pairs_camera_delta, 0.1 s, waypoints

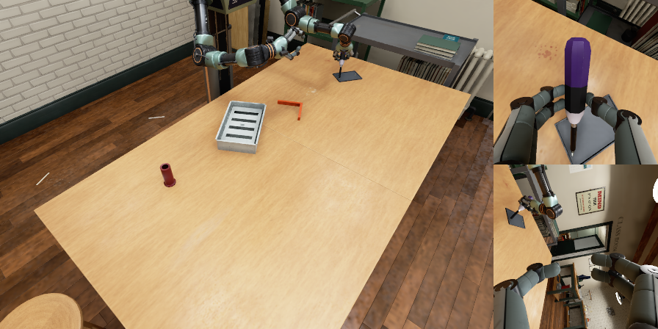R 235 -524 1209, 87 -38 30, 2 -59 -81, 40, tips 0 -29 129, 12 28 131, -12 28 131. L 572 -638 1697, 22 20 95, 95 16 -25, 24, tips 0 21 145, 12 -21 146, -12 -21 146. Base. Camera 877, -1 -69 -72

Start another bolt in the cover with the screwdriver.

R: grip=+1 thumb thumb_x=+0 thumb_y=+0 thumb_z=+1 index index_x=+0 index_y=+0 index_z=+0 middle middle_x=+0 middle_y=+0 middle_z=+0 | L: position x=-2 y=+6 z=-6 rotation rx=+0.0 ry=+0.2 rz=-0.2 grip=-15 thumb thumb_x=+0 thumb_y=-23 thumb_z=-9 index index_x=+0 index_y=+17 index_z=-6 middle middle_x=+0 middle_y=+18 middle_z=-7 | base forward=+0 left=+1 turn_left=+0.0
